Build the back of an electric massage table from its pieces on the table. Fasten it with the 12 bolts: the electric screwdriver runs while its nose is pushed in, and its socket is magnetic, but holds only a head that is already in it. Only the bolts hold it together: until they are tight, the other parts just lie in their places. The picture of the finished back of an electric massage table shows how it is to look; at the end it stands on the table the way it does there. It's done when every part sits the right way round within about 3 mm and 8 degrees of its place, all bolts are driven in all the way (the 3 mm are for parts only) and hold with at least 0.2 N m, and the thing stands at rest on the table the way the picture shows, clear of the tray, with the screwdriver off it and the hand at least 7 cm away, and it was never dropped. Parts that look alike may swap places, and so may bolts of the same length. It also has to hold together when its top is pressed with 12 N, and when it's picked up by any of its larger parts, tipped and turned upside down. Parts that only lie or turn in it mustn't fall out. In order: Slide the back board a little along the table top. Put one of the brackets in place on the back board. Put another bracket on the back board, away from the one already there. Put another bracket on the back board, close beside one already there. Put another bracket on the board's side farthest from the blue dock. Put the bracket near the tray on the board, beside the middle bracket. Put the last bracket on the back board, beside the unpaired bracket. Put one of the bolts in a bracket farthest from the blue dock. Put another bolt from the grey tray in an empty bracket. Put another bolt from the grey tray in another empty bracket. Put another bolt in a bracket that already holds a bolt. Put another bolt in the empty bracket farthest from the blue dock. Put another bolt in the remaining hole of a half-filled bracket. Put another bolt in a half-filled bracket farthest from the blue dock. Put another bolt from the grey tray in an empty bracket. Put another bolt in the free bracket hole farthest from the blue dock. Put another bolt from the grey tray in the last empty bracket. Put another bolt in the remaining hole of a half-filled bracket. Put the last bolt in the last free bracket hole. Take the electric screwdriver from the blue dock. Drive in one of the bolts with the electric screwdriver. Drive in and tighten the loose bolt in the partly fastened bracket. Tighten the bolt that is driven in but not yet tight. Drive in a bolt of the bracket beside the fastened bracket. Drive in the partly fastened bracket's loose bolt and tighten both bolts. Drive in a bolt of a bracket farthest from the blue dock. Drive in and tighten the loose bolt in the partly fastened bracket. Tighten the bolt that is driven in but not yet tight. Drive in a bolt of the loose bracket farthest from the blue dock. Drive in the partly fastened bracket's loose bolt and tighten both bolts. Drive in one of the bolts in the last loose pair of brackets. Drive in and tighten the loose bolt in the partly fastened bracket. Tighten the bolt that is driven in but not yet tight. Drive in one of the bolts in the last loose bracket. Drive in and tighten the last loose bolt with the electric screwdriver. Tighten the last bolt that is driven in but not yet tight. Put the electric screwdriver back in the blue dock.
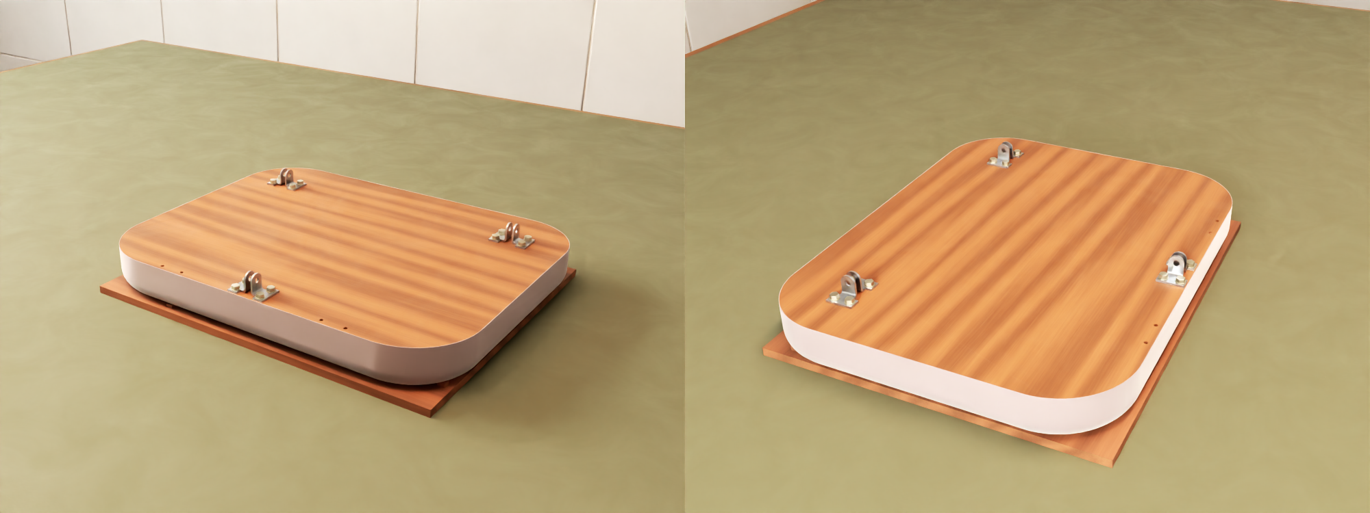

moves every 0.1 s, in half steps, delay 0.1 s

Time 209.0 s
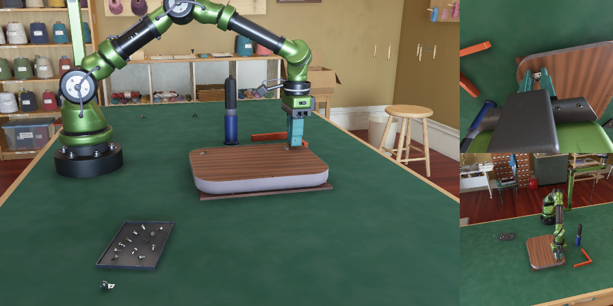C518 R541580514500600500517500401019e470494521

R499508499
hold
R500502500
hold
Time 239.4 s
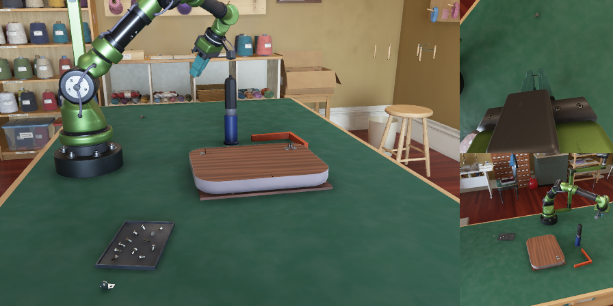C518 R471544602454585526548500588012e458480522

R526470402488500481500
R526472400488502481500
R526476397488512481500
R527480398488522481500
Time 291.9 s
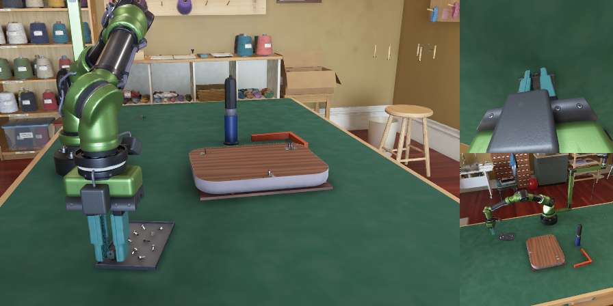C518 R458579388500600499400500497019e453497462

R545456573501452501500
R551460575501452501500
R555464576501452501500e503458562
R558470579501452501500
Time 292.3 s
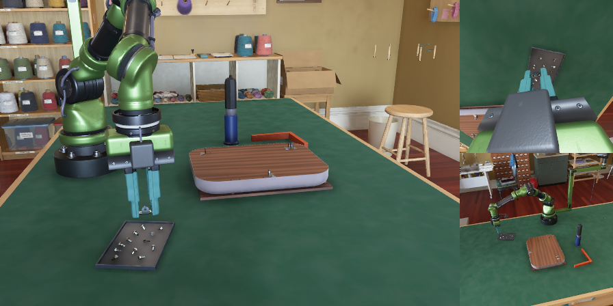C518 R469570403500600500407500462019e453486475

R559474580500454500500
R562478580501454499500
R565482580503454500500
R565488580501454501500
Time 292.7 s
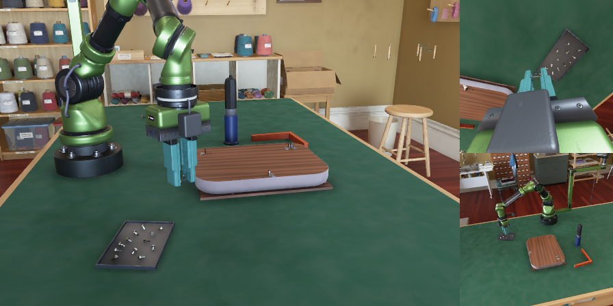C518 R482565421500600500426500433019e452479487

R565494580500454500500
R561498579500454500500
R558502579500454500500
R561506579501452499500
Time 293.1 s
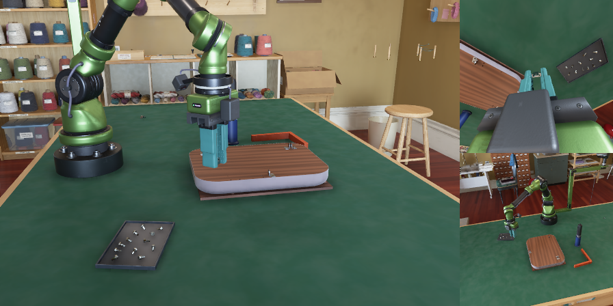C518 R495564438500600500453499412019e452476495

R562510577501452499500
R562514575500452500500
R557516571500452500500
R554516559500456500500
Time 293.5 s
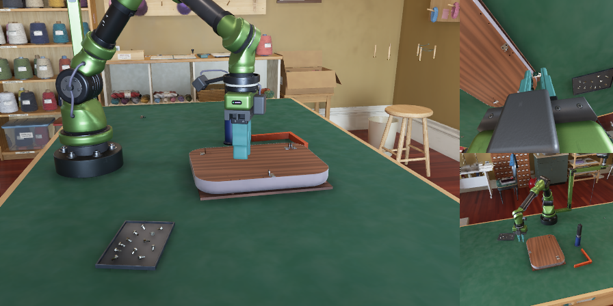C518 R508567454500600500487500401019e454477499

R548518548500462500500
R536518535500468500500e520516510
R525520526501474499500
R514520515501482499500
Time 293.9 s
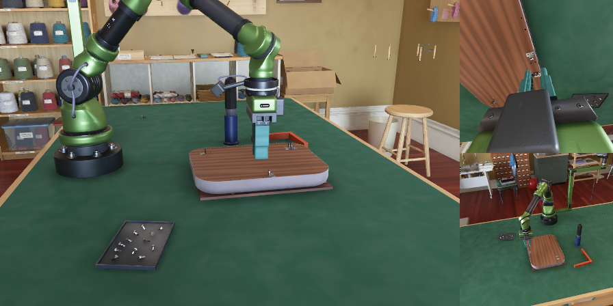C518 R516571462500600500512500401019e458480501

R506520505500490500500
R501514501
hold
R500500500500500500500
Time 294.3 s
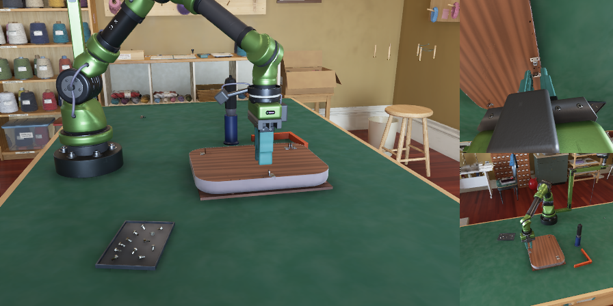C518 R517574463500600500517500401019e459481501

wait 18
R499504501
R497514500
R497524500
R496526499
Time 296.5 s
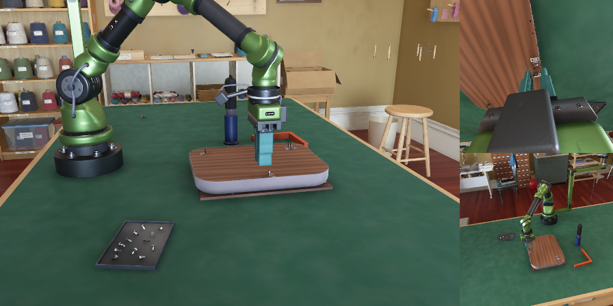C518 R517576463500600500517500401019e460481501

R497522500
R499518499
R501514499
R501510499
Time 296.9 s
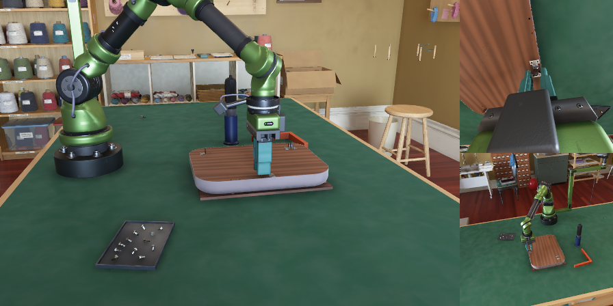C518 R516580463500600500517500401019e461483500

R500508500
R499506501
R500504500
R500502500
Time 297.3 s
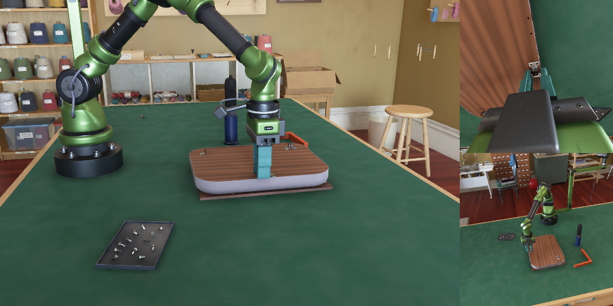C518 R516582463500600500517500401019e462483500

hold
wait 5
R501500501
hold
R501502501
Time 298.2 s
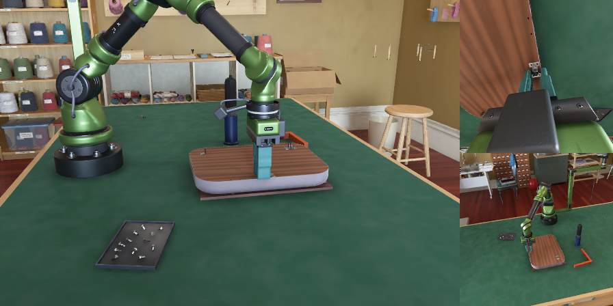C518 R516582463500600500517500401019e462483500

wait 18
R500498500
hold
hold
hold
hold
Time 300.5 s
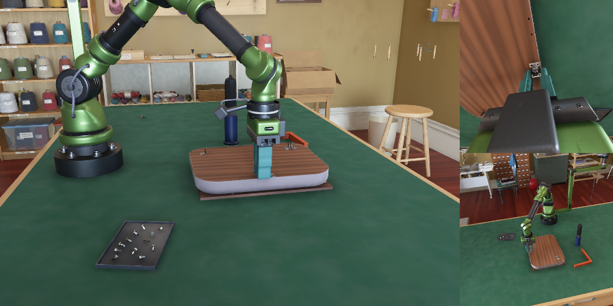C518 R517582463500600500517500401019e462483500

hold
hold
hold
hold
hold
R500500500500500500514
R500500500500500500506
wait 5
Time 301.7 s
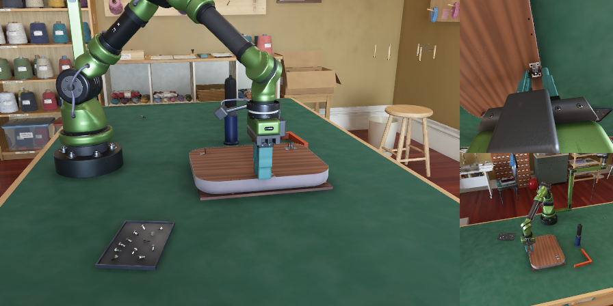C518 R517582463500600500517500401025e462483500

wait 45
R500496500
R500488500
R499478501500500500503
R492468509
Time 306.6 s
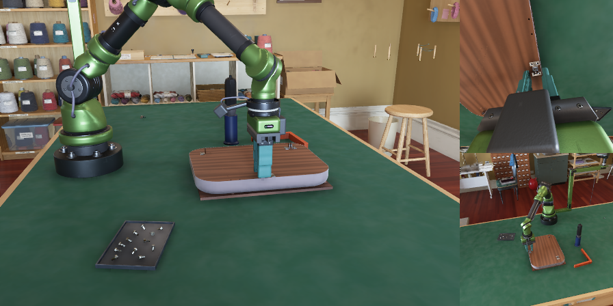C518 R516579463500600500517500401025e461482500

R480464525
R461462546
R449464562
R442468574
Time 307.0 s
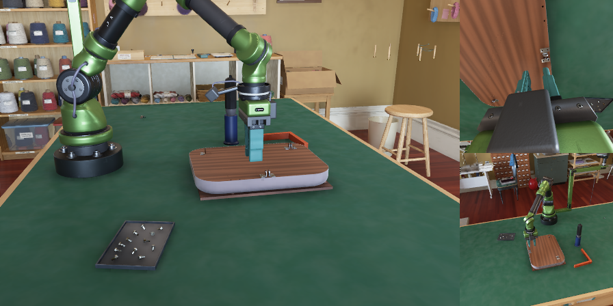C518 R509571472500600500517500401028e451474506

R440476581
R442482582
R443486584
R446488586
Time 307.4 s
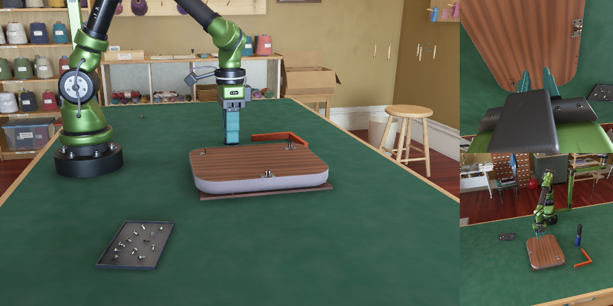C518 R497567489500600500517500401028e436466512

R448490588
R446490586
R445490588
R448490588
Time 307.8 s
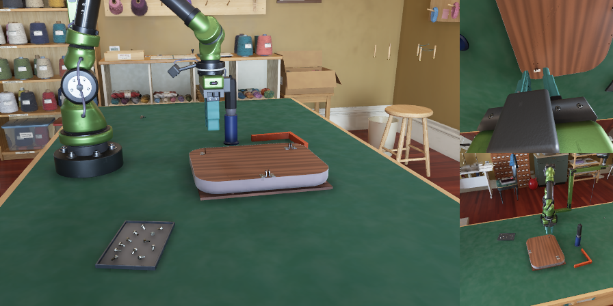C518 R485565508500600500517500401028e422462513

R449490586
R449494589
R450498592
R448498591
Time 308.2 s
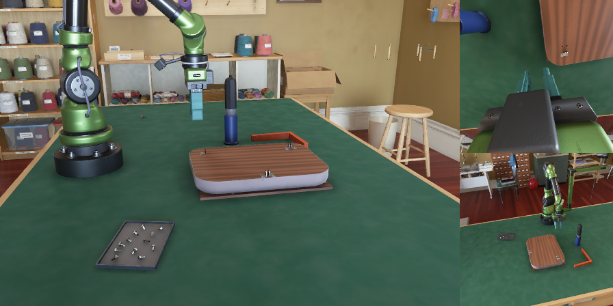C518 R475563527500600499517499401028e414460511

R448496591
R448496591
R448496593
R450500597
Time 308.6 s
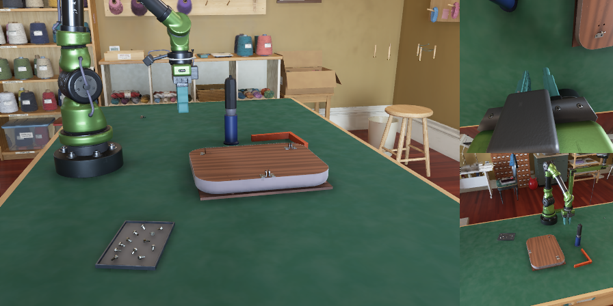C518 R463563547500600499517499401028e411460512

R450502597
R451504593
R454504590
R458506589
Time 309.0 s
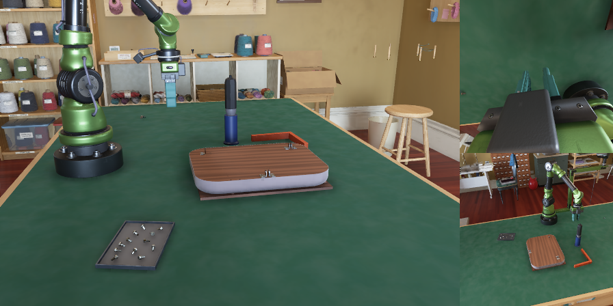C518 R453563567500600499517499401028e414461517

R459504590
R455502592
R452500592
R452504592
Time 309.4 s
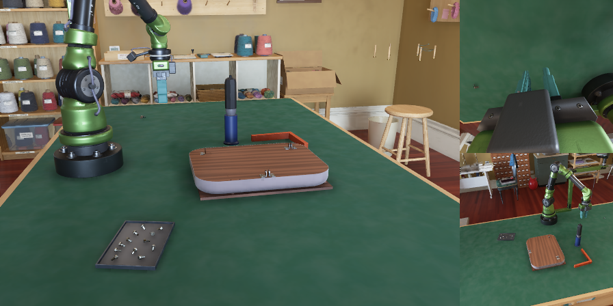C518 R443564586500600499517499401028e418463527

R455508592
R455512589
R457514590e519528563
R461512594e526536567
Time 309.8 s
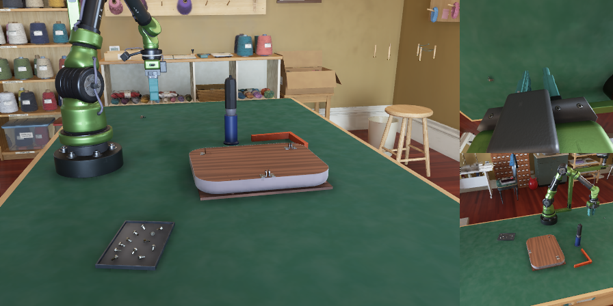C518 R434566606500600499517499401028e422468541

R465512598e529544569
R464514600e529552572
R465518595e528558571
R471522587e520560567
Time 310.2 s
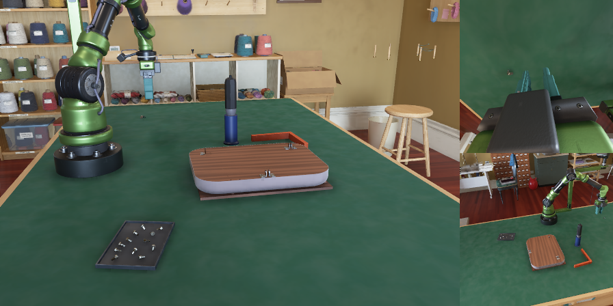C518 R426569626500600499517499401028e428479556

R474524576e517562559
R479526565e517560550
R486526552e515556543
R491524540
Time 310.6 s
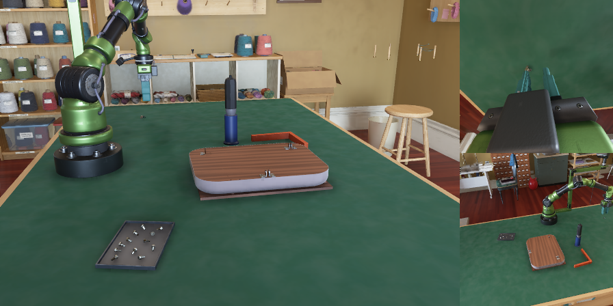C518 R421575641500600499517499401028e431492568

R494522530e503534524
R495522520
R499518510e508518510
R500508506
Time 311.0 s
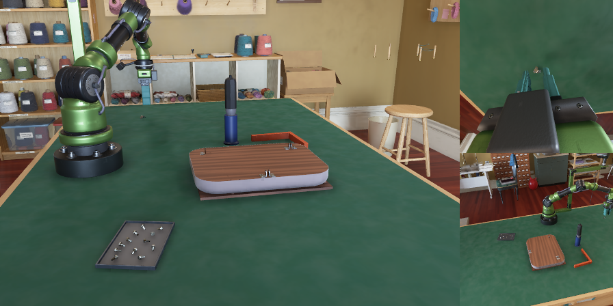C518 R420579645500600499517499401028e431498572

hold
hold
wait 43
R500498500
R500488500
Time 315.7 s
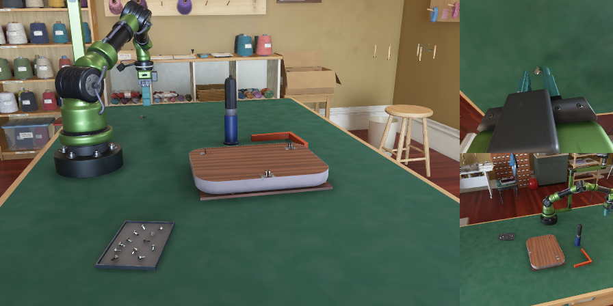C518 R420579646500600500517500401028e432499572

R499478501501498499503
R496476499501490493500
R496480496502480486500e495486493
R496492496510468471500e498486490
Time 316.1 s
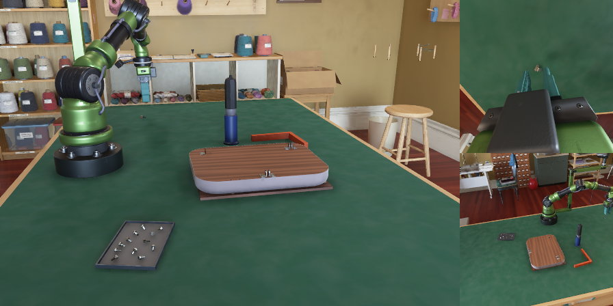C518 R420575645505600501524500403031e430496571

R493502499516458458497e494480489
R489508501520452454500e492480488
R490510502526452453500e495480488
R493514502530454455500e499482486
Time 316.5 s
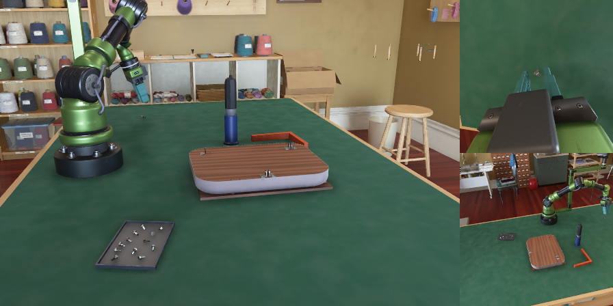C518 R418576645533592522555500416028e430492568

R492514500533456457500e499486489
R493516499532460464500e505494494
R493516499531464471500
R493516499529468477500
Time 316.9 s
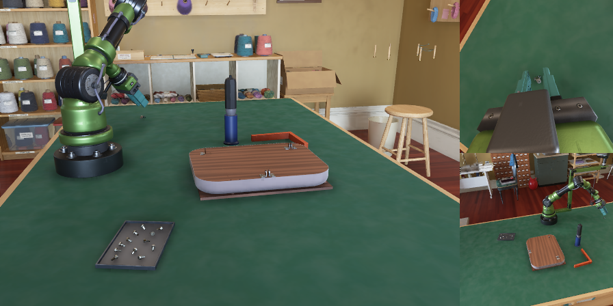C518 R417579645544572553577500436028e430490567

R492516500525474482503
R493516502519480488500e502512510
R494514500515486492500
Re512512505
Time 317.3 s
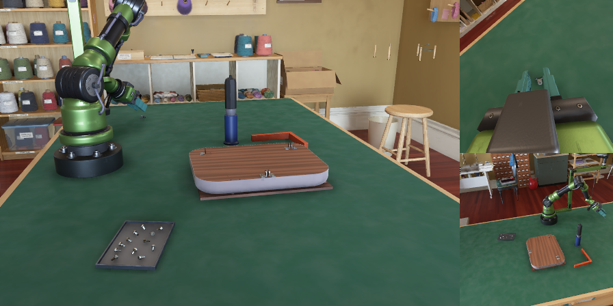C518 R415582645541559569586500449028e429491568

R499502499501498499497
hold
hold
R500500500500500500508
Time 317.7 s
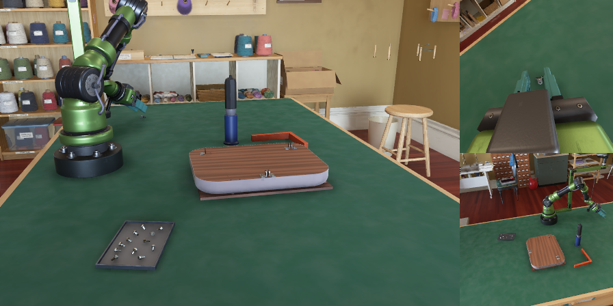C518 R415583645541557571587500450031e430493569

hold
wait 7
R500500500500500500503
hold
hold
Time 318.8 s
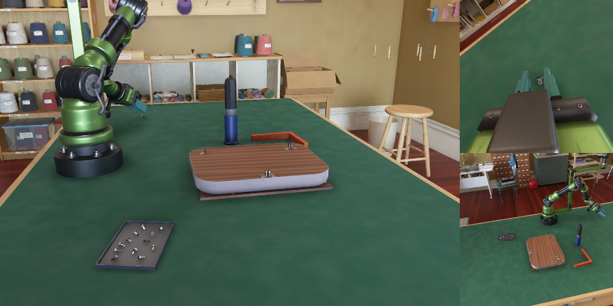C518 R415583645541557571587500450029e430493569

hold
R500498500500500500497
hold
R500500500
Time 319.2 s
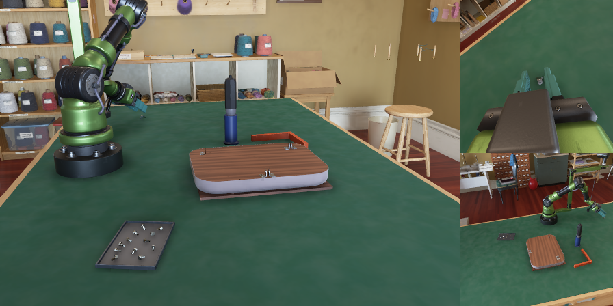C518 R415583645541557571587500450032e430492568

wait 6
R500500500500500500503
hold
hold
hold
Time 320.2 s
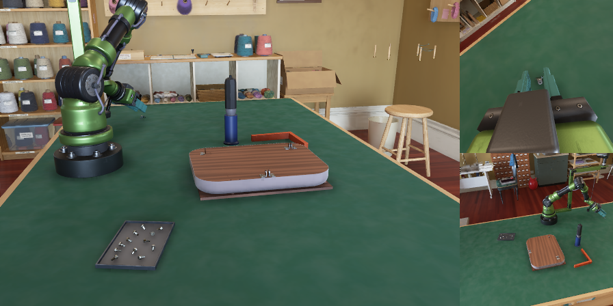C518 R415583645541557571587500450029e430492569

R500500500500500500503
R500500500500500500497
hold
hold
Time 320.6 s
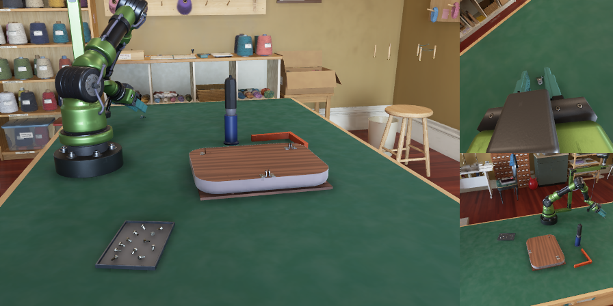C518 R415583645541557571587500450029e430492569

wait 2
R500502500
R501508501
R501512501500500500503
R500512500
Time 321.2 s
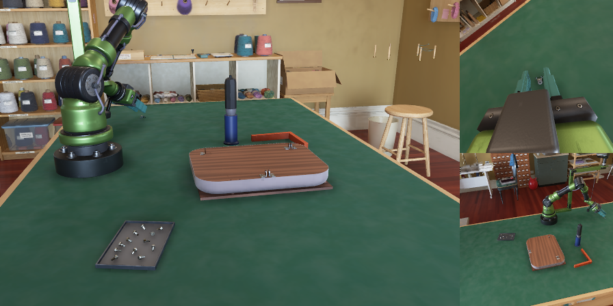C518 R415584645541557571587500450029e430493569

R500512500
R500512500500500500495
R501512499
R501512499
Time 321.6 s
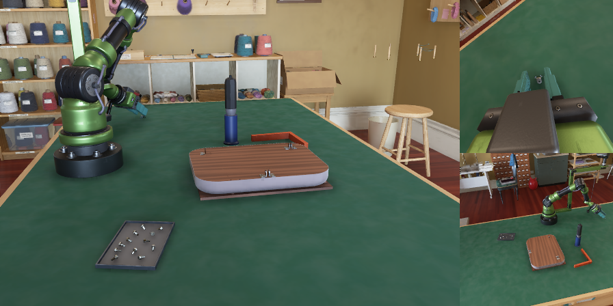C518 R415587645541557571587500450032e430495570

R501510499
R500508500
R501506501
R501504501
